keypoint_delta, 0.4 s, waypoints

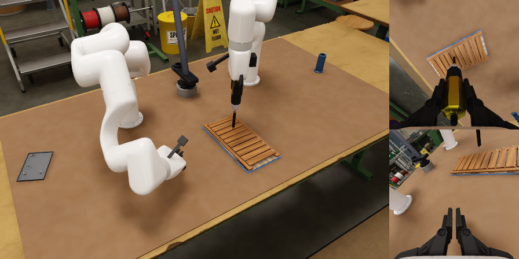R -67 796 828, 31 43 85, 78 40 -48, 6. L 144 619 991, 0 100 0, -9 0 100, 33. Camera 900, 0 64 77, 100 1 0

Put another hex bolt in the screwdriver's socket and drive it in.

R410470482501560462475576441 L582523538505499469497499536
